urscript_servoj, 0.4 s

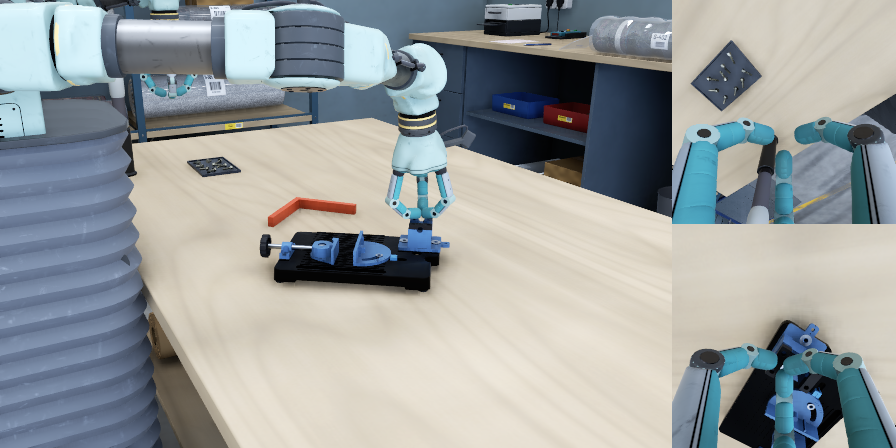R joints 90 29 -105 64 -109 80 -42, 653 -226 71, 14 6 -99, -57 -81 -13, 7, tips 0 -16 133, 6 5 132, -9 6 131. L joints 92 73 -80 114 -129 125 -103, 404 402 199, 0 0 -100, -17 -99 0, 24, tips 0 20 133, 17 -10 132, -17 -10 133. Torso joints 308. Base. Camera 47 -1094 438, 43 84 -34, 89 -46 -1
servoj([1.5733, 0.5087, -1.8250, 1.1228, -1.8949, 1.4025, -0.7389]) # right
rq_move(242) # right
set_thumb([0.000, -0.016, 0.133]) # right
set_index([0.006, 0.005, 0.132]) # right
set_middle([-0.009, 0.006, 0.131]) # right
servoj([1.6038, 1.2779, -1.3911, 1.9848, -2.2494, 2.1868, -1.7928]) # left
rq_move(212) # left
set_thumb([0.000, 0.020, 0.133]) # left
set_index([0.017, -0.010, 0.132]) # left
set_middle([-0.017, -0.010, 0.133]) # left
set_torso([0.308])
set_base([0.000, 0.000, 0.0000])

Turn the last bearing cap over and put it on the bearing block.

servoj([1.5630, 0.5059, -1.8240, 1.1176, -1.8968, 1.3933, -0.7354]) # right
rq_move(249) # right
set_thumb([0.000, -0.014, 0.132]) # right
set_index([0.005, 0.003, 0.131]) # right
set_middle([-0.010, 0.005, 0.131]) # right
rq_move(213) # left
set_thumb([0.000, 0.021, 0.133]) # left
set_index([0.017, -0.010, 0.133]) # left
set_base([0.000, 0.000, 0.0003])
